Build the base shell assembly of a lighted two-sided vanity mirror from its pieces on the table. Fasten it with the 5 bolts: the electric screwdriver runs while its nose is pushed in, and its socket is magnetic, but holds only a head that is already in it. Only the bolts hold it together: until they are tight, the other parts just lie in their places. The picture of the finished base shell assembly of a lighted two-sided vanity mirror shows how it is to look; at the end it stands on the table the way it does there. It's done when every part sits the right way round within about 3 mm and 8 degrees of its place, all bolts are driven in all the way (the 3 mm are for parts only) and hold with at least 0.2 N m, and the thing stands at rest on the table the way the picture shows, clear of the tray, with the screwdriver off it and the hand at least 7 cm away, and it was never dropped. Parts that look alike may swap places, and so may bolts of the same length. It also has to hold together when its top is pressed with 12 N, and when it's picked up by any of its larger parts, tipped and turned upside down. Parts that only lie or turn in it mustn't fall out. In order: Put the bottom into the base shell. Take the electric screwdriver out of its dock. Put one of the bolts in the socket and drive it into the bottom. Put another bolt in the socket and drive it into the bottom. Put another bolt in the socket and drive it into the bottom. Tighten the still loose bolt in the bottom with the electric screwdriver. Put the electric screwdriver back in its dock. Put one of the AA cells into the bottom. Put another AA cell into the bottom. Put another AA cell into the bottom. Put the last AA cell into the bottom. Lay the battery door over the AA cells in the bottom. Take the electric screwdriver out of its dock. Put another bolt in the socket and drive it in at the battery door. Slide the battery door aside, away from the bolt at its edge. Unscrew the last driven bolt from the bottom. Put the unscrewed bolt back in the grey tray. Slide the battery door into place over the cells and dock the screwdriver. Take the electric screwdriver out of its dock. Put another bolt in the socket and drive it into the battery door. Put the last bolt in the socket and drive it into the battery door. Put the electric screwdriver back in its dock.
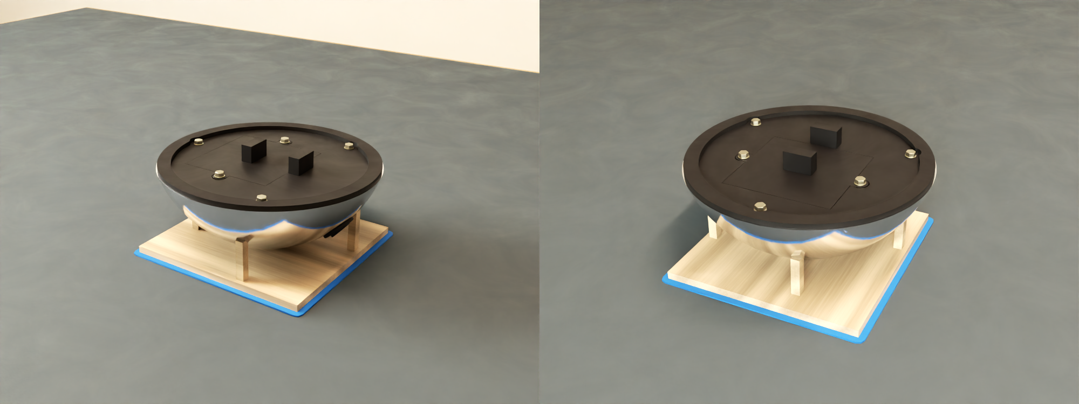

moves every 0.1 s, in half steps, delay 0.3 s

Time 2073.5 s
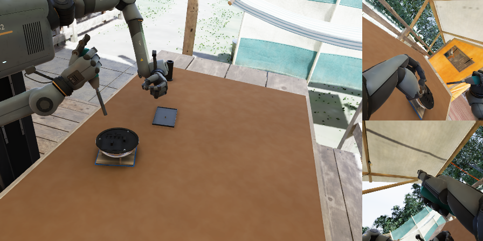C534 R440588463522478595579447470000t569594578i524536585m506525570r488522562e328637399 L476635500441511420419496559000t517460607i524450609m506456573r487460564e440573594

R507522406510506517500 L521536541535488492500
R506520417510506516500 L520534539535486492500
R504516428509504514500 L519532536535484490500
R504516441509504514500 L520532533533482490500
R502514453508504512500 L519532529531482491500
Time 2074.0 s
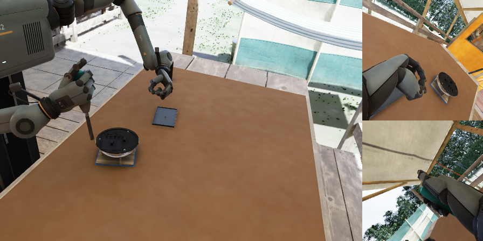C534 R443594436530473591585465461000t569594578i524536585m506525570r488522562e319627391 L482647512447542426415483550000t517460607i524450609m506456573r487460564e435569598

R501514466506504511500 L518532527531480493500
R500512481503502509500 L518532527531478491500
R500506494502502506500 L518532527529478492500
L516532526529478492500
R501498502 L516530520528476490500
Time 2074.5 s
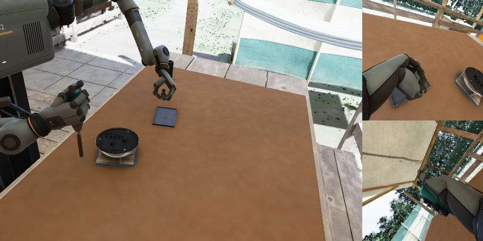C534 R445598420537469588587478456000t569594578i524536585m506525570r488522562e315621388 L488657520463567436407477529000t517460607i524450609m506456573r487460564e431566600

R500498500499500503500 L515530518528476490500
L512532515529476492500
L510530511528476490500
L507528508524478491500
L506524504523480492500
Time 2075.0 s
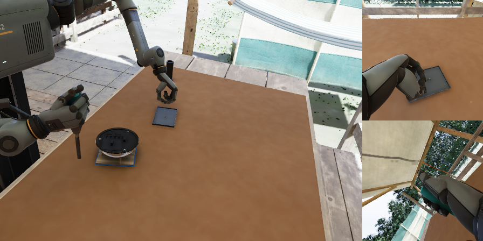C534 R445600419539468587587482455000t569594578i524536585m506525570r488522562e314621389 L494667527482585450402480502000t517460607i524450609m506456573r487460564e431566600

L503520503519482493500
L503518503514486493500
L500514500513490493500
L500510500509492497500
L499506498506494498500
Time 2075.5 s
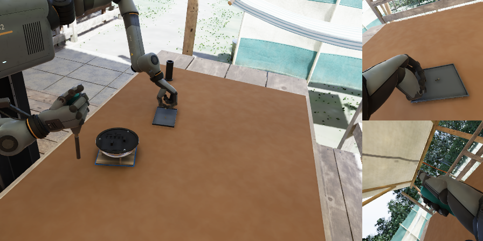C534 R445600419539469587587482455000t569594578i524536585m506525570r488522562e314621389 L497675529497595468403489479000t517460607i524450609m506456573r487460564e436568596

hold
hold
hold
hold
hold
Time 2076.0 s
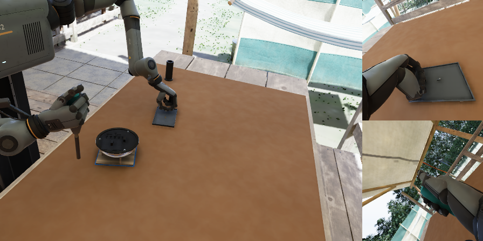C534 R445600419539469587587482455000t569594578i524536585m506525570r488522562e314621389 L498678529502597475404494471000t517460607i524450609m506456573r487460564e439570594

hold
L498500501
L498504501
L499506503
L500506500
L500508500
L500508500
L501506502
Lt500502500i500498500r500500501
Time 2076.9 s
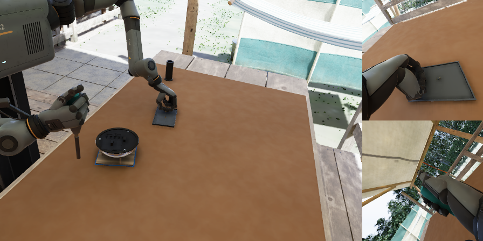C534 R445600419539469587587482455000t569594578i524536585m506525570r488522562e314621389 L497679529502597475404494471000t517460607i524450609m506456573r487460564e440570593

Lt501505500i501494500m500500502r500500502
Lt501506500i501492500
Lt500505500
Lm500500501
hold
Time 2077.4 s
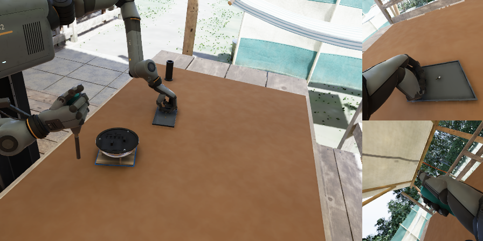C534 R445600419539469587587482455000t569594578i524536585m506525570r488522562e314621389 L497681529502597475404494471000t517462607i524447609m506456573r487460565e440571593

Li500499500
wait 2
L498498501
L498492501
L500488500
L500486500
L500486500
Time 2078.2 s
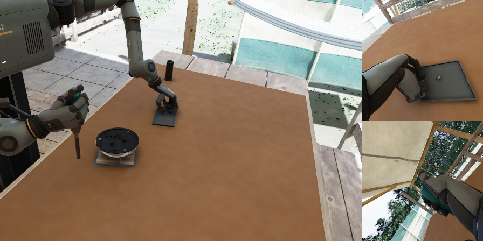C534 R445600419539469587587482455000t569594578i524536585m506525570r488522562e314621389 L497680529502597475404494471002t517467607i525441609m506456575r487460566e440571593

hold
hold
hold
hold
hold
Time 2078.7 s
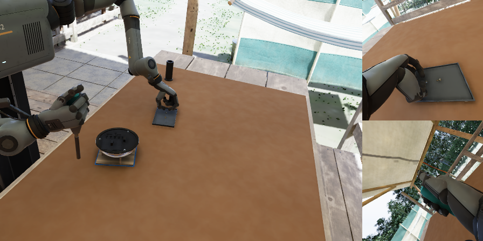C534 R445600419539469587587482455000t569594578i524536585m506525570r488522562e314621389 L497677529502597475404494471002t517467607i525441609m506456575r487460566e439570594

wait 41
Li500499500
L497490497500506500500
L495478493502512499500t500501500i500499500
L491468482503518497500t500503500i500497500
L485464469502524495500t500501500i500499500
L477464453502528495500t500505500i500495500
L471464438504532494500t500501500i500499500
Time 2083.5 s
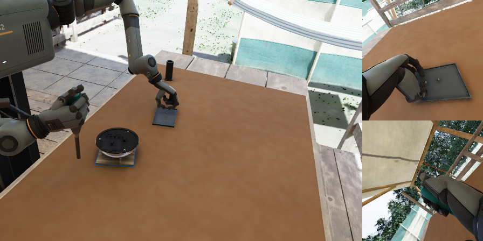C534 R445600419539469587587482455000t569594578i524536585m506525570r488522562e314621389 L496674527501597476402495479004t517468607i525439609m506456575r487460566e437568595

L467466427504536494500t500506500i500494500
L466468423504536494500t500502500i500499500
L463470420505536496500t500505500i500495500
L461472414505536496500e528492466
Re499506504 L460474412504536494500
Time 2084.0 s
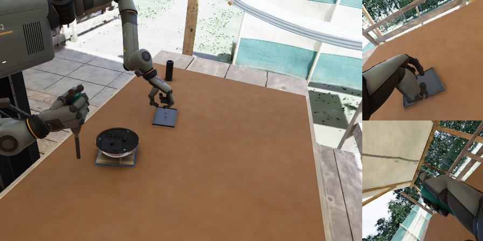C534 R445600419539469587587482455000t569594578i524536585m506525570r488522562e314621389 L489665512499598480400501507011t517472607i526434609m506456575r487460566e437566595

L460478412504536494500
L458480411504536494500
L459480410504536494500e535492443
L459482410504536494500
L459484410504538494500
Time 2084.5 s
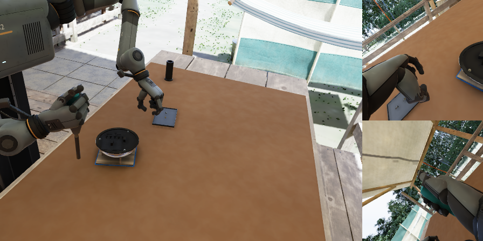C534 R445600419539469587587482455000t569594578i524536585m506525570r488522562e314622389 L477658487498599486410505543016t517476607i526431609m506456575r487460566e447565584

L460486412504536494500e528490430
L461488414504536494500
L464492422504536494500
L465494425504536494500e514488431
L468498435502532495500
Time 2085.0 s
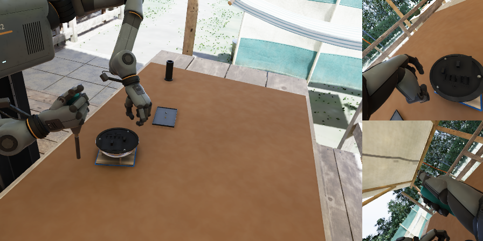C534 R445600419539469587587482455000t569594578i524536585m506525570r488522562e314622389 L466655464499600491430506571016t517476607i526431609m506456575r487460566e455563565

L474502446502528495500
L481504458502524495500
L485508471501522497500e502494463
L490510484501516497500
L495510491501512497500
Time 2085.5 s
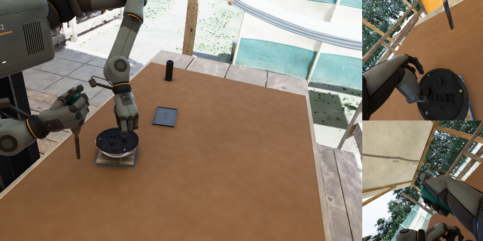C534 R445600419539469587587482455000t569594578i524536585m506525570r488522562e314622389 L460655449502600494452506588016t517476607i526431609m506456575r487460566e458561551

L497508497
L500502500500502500500
hold
hold
hold
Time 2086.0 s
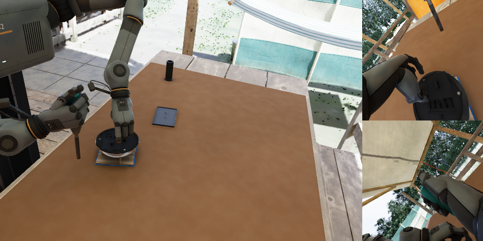C534 R445600419539469587587482455000t569594578i524536585m506525570r488522562e314621389 L458657446503600496463505593016t517476607i526431609m506456575r487460566e458560545

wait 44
L496502501498500501500
L484514508494500506500
L473526514491500510500
L478526510
L488520502
L490516497
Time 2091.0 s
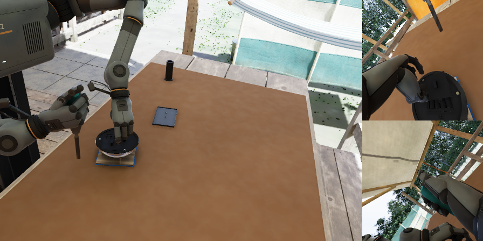C534 R445600419539469587587482455000t569594578i524536585m506525570r488522562e314621389 L457658446501600494463506593016t517476607i526431609m506456575r487460566e459563547

L491514499
hold
L498500501
hold
hold
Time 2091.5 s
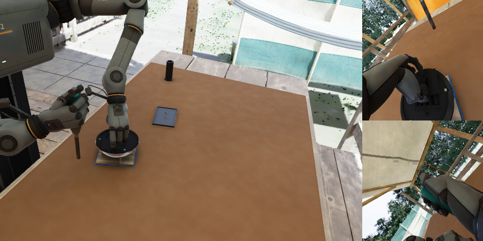C534 R445600419539469587587482455000t569594578i524536585m506525570r488522562e314621389 L453664447499600491462508592016t517476607i526431609m506456575r487460566e460570549

hold
hold
hold
L500504500
L500508500
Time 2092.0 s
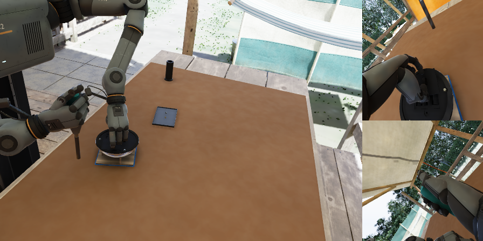C534 R445600419539469587587482455000t569594578i524536585m506525570r488522562e314621389 L453664447499600491462508592016t517476607i526431609m506456575r487460566e460570549

L498508501
hold
L501500502
hold
hold
hold
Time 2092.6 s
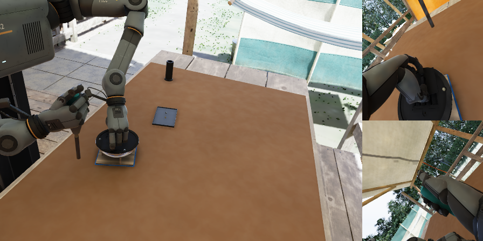C534 R445600419539469587587482455000t569594578i524536585m506525570r488522562e314621389 L453665447499600491463508592016t517476607i526431609m506456575r487460566e460572549

Lt500495500i499505500
hold
Li499505500
Li499505500
Li499505500
Lt500499500i499505500
Lt500498500i499505500
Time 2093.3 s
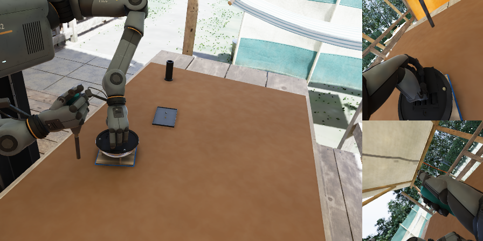C534 R445600419539469587587482455000t569594578i524536585m506525570r488522562e314621389 L453665447499600491462508592009t517471607i525436609m506456575r487460566e460572549

Lt500500499i500501499m500500499
Lt501499499i500501498m500500497r500500498
Lt501497499i500503498r500500497
Lm500500497
Lm500500497r500500497
Lr500499498
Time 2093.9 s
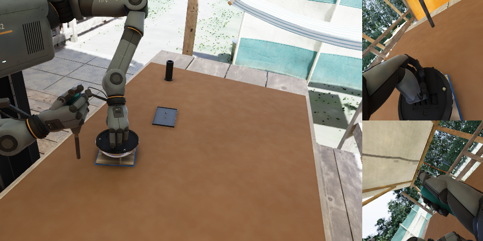C534 R445600419539469587587482455000t569594578i524536585m506525570r488522562e314621389 L453665447499600491462508592006t517471607i525440609m506456574r487460566e460572549

Lm500500498
Lr500499499
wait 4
L500494500
L500490500
L498490505501500502500t500498499
L497494510501502504500
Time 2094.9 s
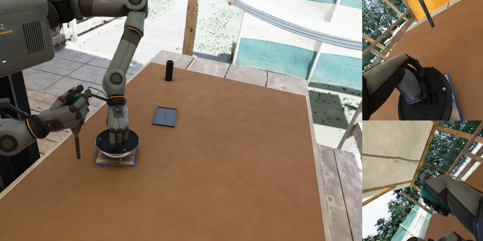C534 R445600419539469587587482455000t569594578i524536585m506525570r488522562e314621389 L453665447499600491463508592006t517471607i525441609m506456569r487459561e460572549

L498498511499504504500
L500498513499504503500
L500498513501504504500
L500498511501504504500
L497498510501504504500
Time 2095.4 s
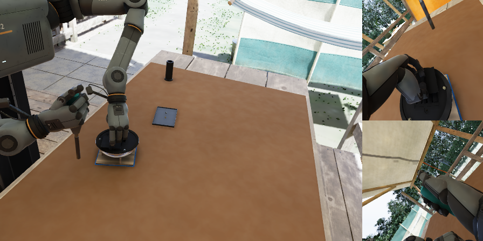C534 R445600419539469587587482455000t569594578i524536585m506525570r488522562e314621389 L452664449496600491464507593005t517471607i525441609m506456569r487459561e460569551

L498498511501504504500
L498498513
L498498513499502503500
hold
L499500503501502502500
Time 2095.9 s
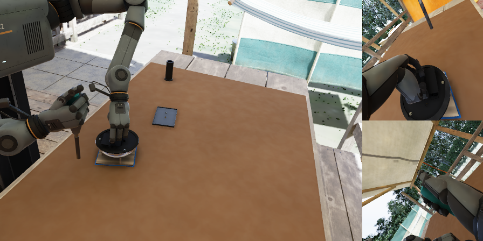C534 R445600419539469587587482455000t569594578i524536585m506525570r488522562e314621389 L452663452493599492467505594005t517471607i525441609m506456569r487459561e459567552

L500500500
hold
hold
hold
hold
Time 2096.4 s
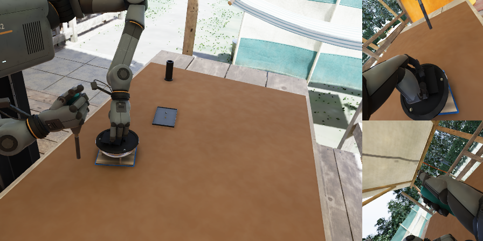C534 R445600419539469587587482455000t569594578i524536585m506525570r488522562e314621389 L452663453491599492468505595005t517471607i525441609m506456569r487459561e459566553

hold
L501504502499500498500
L501508502
L501506502
L500504500
hold
L500502500
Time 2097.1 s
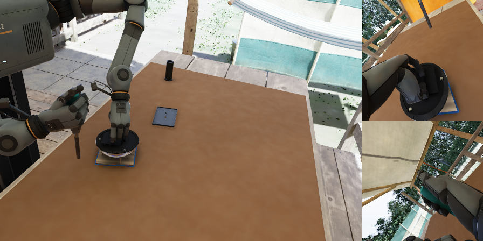C534 R445600419539469587587482455000t569594578i524536585m506525570r488522562e314621389 L452664454492599492468505595005t517471607i525441609m506456569r487459561e459567553

L503502501
L504500501
L506500500499500498500
L504502501501500496500
L503504501504498492500
